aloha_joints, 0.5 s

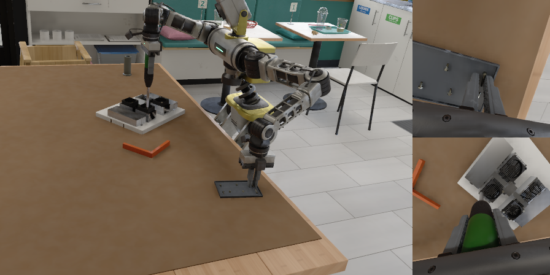R joints 109 2 -89 72 -72 97 -109, 441 50 251, 1 0 -100, 0 -100 0, 37. L joints 72 111 -97 98 -86 66 -113, 214 591 15, 0 0 -100, -99 14 0, 10. Torso joints 323. Base. Camera 946 1704 818, -39 -81 -44, -92 38 11
[1.256, 1.938, -1.693, 1.707, -1.509, 1.144, -1.968, 0.09, 1.910, 0.036, -1.550, 1.259, -1.264, 1.701, -1.895, 0.34, 0.323, 0.000, 0.000, 0.000]

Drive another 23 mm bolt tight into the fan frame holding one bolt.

[1.253, 1.936, -1.692, 1.706, -1.508, 1.143, -1.948, 0.04, 1.905, 0.039, -1.556, 1.273, -1.273, 1.691, -1.885, 0.00, 0.323, 0.000, 0.000, 0.000]
